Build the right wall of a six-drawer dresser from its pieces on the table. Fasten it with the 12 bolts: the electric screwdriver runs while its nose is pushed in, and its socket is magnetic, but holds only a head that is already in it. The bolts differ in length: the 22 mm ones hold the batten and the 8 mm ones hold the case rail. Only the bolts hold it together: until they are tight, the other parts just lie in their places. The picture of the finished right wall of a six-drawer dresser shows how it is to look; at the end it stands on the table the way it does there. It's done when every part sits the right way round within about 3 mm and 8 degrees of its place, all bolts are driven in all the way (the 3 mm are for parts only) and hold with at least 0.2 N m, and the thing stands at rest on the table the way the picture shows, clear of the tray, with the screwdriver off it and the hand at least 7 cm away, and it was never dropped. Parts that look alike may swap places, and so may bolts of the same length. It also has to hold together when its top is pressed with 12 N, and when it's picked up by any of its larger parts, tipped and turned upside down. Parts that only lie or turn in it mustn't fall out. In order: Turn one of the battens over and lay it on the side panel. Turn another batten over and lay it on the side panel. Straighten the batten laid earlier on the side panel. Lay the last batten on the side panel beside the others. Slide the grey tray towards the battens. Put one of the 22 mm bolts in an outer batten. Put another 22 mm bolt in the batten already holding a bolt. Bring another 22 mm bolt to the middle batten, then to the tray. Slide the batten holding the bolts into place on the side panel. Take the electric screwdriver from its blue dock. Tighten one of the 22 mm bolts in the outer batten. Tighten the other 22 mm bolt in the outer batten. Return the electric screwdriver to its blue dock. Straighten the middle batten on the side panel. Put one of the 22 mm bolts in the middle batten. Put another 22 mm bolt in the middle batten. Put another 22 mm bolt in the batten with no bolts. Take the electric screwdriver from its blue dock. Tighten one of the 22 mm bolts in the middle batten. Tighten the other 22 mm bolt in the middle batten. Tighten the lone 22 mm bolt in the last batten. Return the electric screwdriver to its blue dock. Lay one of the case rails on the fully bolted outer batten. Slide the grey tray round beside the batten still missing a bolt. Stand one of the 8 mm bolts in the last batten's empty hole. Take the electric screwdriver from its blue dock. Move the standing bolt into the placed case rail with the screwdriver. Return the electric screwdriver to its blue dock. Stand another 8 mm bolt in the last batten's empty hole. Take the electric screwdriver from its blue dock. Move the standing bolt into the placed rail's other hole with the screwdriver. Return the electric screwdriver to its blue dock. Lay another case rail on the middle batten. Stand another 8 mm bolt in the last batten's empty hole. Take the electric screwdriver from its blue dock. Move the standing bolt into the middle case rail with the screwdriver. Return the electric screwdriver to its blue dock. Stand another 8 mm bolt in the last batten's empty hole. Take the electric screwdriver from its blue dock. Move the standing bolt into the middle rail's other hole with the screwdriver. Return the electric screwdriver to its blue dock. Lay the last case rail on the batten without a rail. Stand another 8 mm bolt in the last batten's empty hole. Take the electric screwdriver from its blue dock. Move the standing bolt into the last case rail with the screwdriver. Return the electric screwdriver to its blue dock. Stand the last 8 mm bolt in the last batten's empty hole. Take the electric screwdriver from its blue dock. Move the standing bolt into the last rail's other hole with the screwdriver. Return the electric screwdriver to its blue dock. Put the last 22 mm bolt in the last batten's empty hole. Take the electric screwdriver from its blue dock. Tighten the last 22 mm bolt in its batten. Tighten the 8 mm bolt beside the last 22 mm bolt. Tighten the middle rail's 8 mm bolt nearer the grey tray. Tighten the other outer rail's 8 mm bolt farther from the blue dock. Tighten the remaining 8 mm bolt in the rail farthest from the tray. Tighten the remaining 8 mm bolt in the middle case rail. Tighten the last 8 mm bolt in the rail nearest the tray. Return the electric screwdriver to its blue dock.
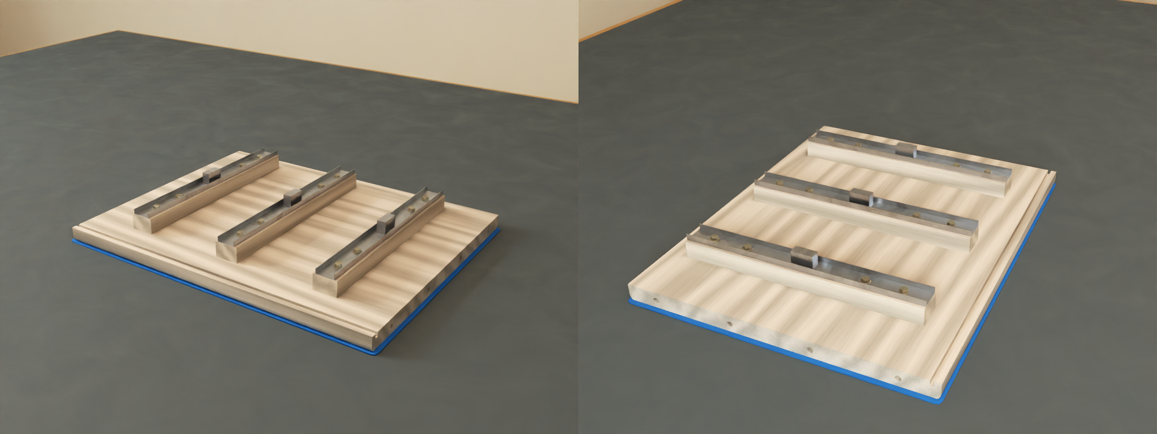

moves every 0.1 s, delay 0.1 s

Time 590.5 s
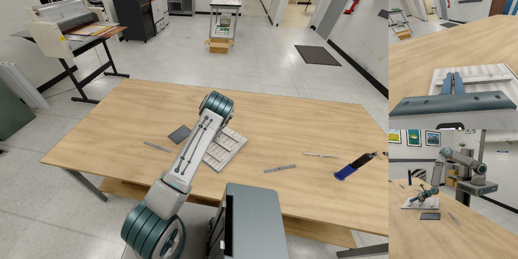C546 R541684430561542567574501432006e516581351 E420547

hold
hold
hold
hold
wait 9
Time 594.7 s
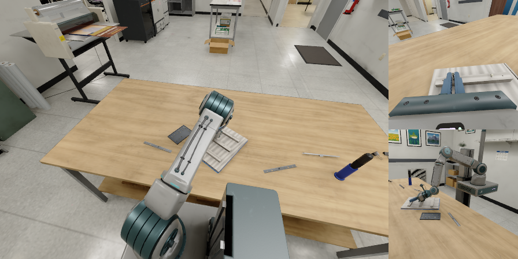C546 R541684430561542567574501432006e516581351 E420547

hold
R501501500
hold
R500502500
R500502499
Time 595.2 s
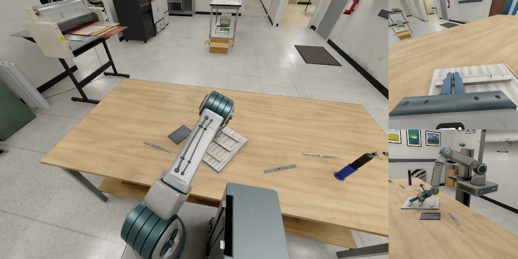C546 R542684430561542567574501432006e517581351 E420547

hold
R500500500
hold
R500500500
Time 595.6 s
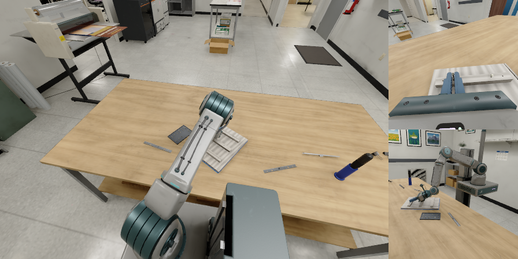C546 R542684430561542567574501432006e516581351 E420547

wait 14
R500499499
hold
hold
hold
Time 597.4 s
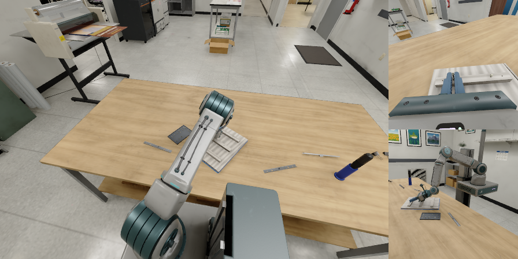C546 R541684429561542567574501432006e517581350 E420547

R500501500
R500502500
R500502500
R500503500
R500500500
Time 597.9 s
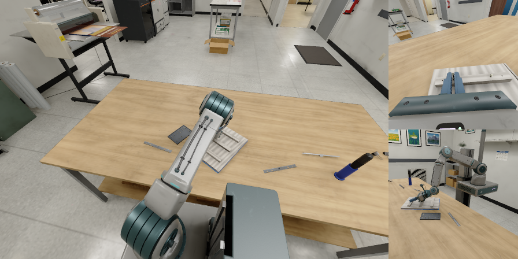C546 R542684430561542567574501432006e517582351 E420547

hold
hold
hold
hold
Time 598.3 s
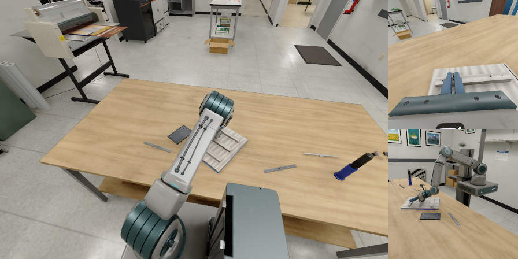C546 R542684430561542567574501432006e517581351 E420547

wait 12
R500499500
hold
hold
R500499501
R500500501
R500501501
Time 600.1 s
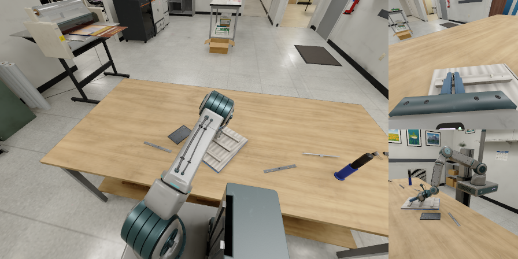C546 R542684430561542567574501432006e516581350 E420547

R500502500
R500502499
R500503499
hold
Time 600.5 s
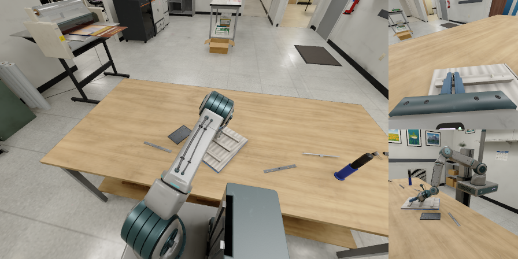C546 R542684430561542567574502432006e517582351 E420547

R500500500
hold
hold
hold
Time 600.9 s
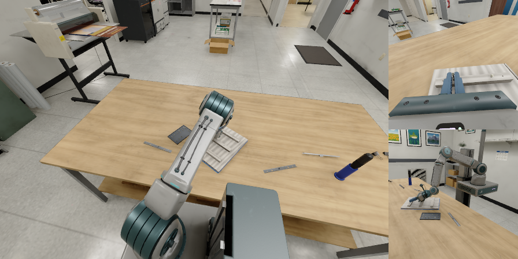C546 R542684430561542567574501432006e516581351 E420547

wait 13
R499499499
hold
R500499499
hold
R501501500
R500502500
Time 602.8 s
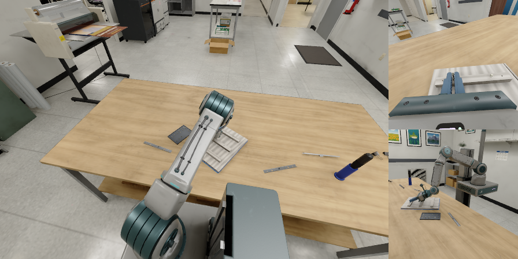C546 R541684429561542567574501432006e516581350 E420547

hold
R500502499
R500500500
hold
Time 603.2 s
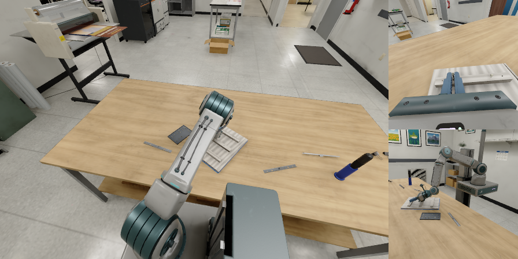C546 R542684430561542567574501432006e517581351 E420547

hold
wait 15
R499499499
hold
hold
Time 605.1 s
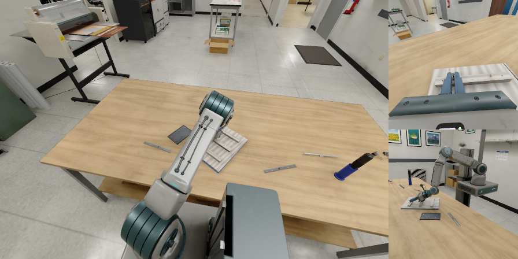C546 R541684429561542567574501432006e516581350 E420547

hold
R500501500
hold
R500501500
R500502500
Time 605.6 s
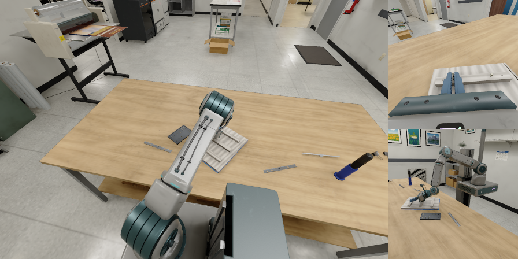C546 R541684429561542567574501432006e516581351 E420547

hold
R500502500
R500502500
hold
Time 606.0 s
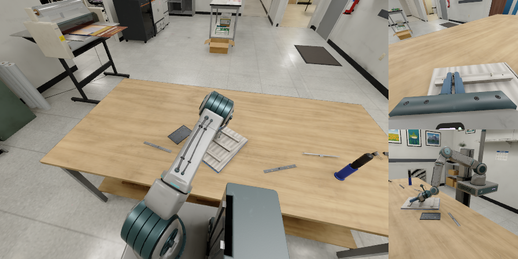C546 R541685429561542567574501432006e517582351 E420547

R500502500
hold
R500502500
hold
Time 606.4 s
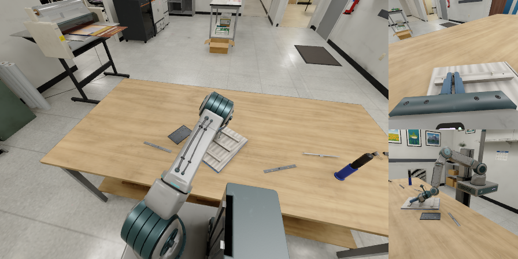C546 R541686429561542567574501432006e517583351 E420547

hold
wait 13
R500500500500500500514
R500500500500500500508
hold
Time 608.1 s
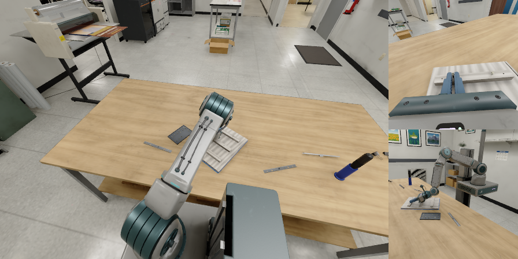C546 R541686429561542567574501432010e517583351 E420547

hold
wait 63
R500499499
R499497498
R498493497
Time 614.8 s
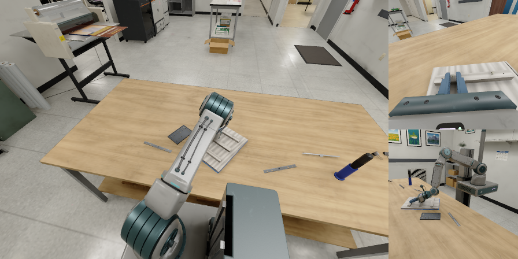C546 R541686429561543567574501432014e517582351 E420547

R496487496
R494483497499499501500
R491482498497495503500
R487484500495490507500
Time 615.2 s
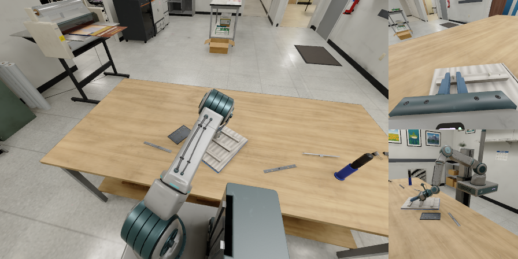C546 R539681428560544567574501433014e516576348 E420547

R480488501492484511500
R472493502489478514500
R465497504486473515500
R461500504484469513508
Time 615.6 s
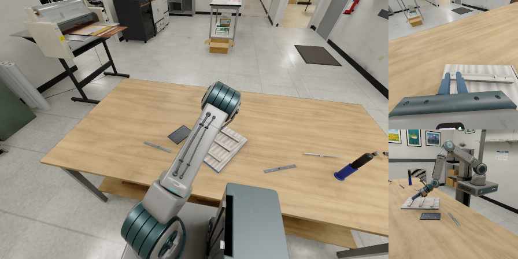C546 R530677428534560573588507453014e520566340 E420547

R458501504483467509500
R456501503483467505500
R454501504482468501500
R453501505480469496500
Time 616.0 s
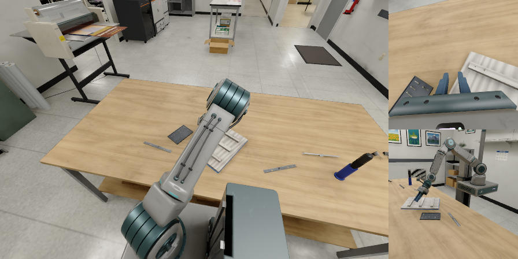C546 R513677430496578563599510493022e518563338 E420547

R455500505479470492500
R457500503478472488500e442500529
R461500503476475486500
R464501503475477484500
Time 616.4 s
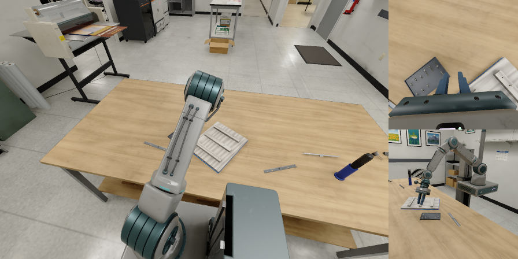C546 R496677431487593533595502532022e496562349 E420547

R466501504474478482500
R470502503474480482500
R473503503474482483500
R478508501477485485500
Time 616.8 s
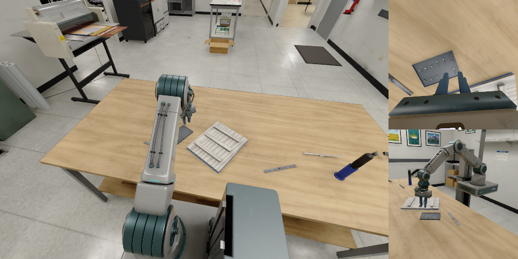C546 R483677433506600497581497559022e475576360 E420547

R484514501482489488500
R490520500488493492500
R495524500493496496500
R499523499
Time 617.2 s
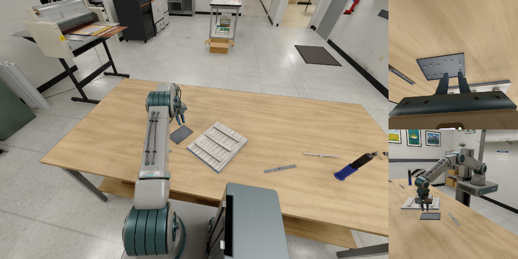C546 R477681433522595478572500570022e468591365 E420547

R500518500
R500511500
hold
R500501500
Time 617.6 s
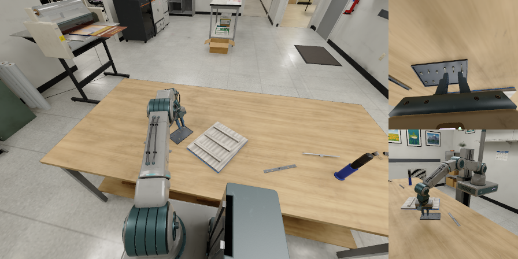C546 R477689433523594476571501571022e466598367 E420547

hold
hold
hold
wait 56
R500500500500500500487
